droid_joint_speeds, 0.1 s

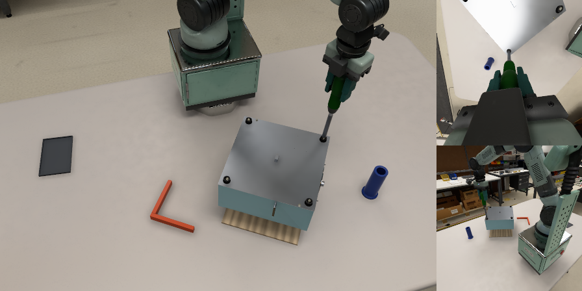R joints -30 22 -4 93 1 65 89, 428 189 382, 0 0 -100, -89 -45 0, 34. Camera 1046 -285 1085, -60 17 -78, 27 96 0

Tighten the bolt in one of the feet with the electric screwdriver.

[0.00, 0.03, 0.00, 0.02, 0.00, -0.04, -0.01, 1.00]
